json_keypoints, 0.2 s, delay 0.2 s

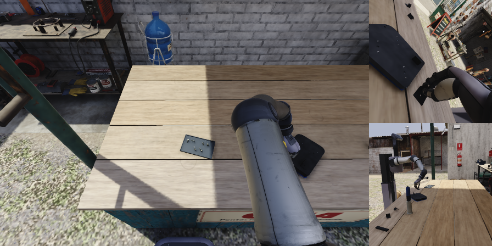R 447 -400 71, -2 0 -100, -81 -59 2, 0, tips 12 34 104, 20 45 105, 5 43 105, -9 36 47. Base. Head 0 50. Camera 129 -1 646, 64 0 -77, 0 -100 0
{"arm": {"points": [448.7, -399.0, 190.9, 454.6, -393.6, 70.8, 438.5, -405.4, 71.1], "thumb": [12.4, 33.5, 104.3], "index": [20.0, 44.9, 104.8], "middle": [5.3, 43.3, 104.8], "ring": [-8.6, 36.0, 47.1]}, "base": [0.0, 0.0, 0.000], "head": [-0.001, 0.871]}

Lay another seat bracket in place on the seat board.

{"arm": {"points": [463.4, -466.3, 187.7, 468.3, -460.0, 67.6, 454.8, -474.8, 67.9], "thumb": [12.8, 43.6, 100.2], "index": [18.2, 41.4, 103.7], "middle": [4.7, 37.4, 101.7]}, "base": [0.0, -0.1, 0.000]}
